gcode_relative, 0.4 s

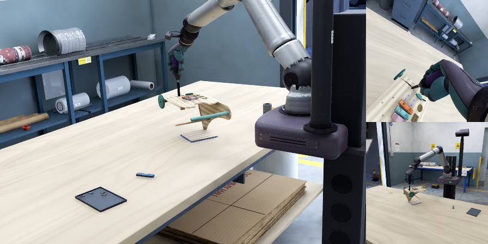R 698 -186 273, 2 -3 -100, 96 -29 3, 26, tips 15 25 124, 21 66 125, 3 66 125, -12 61 122, -28 62 109. Base. Camera -511 1321 622, 60 -75 -28, -79 -60 -6

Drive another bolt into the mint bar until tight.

G91 G1 X0.4 Y-0.4 Z4.4 A0.0 B0.0 C0.0 S10.9
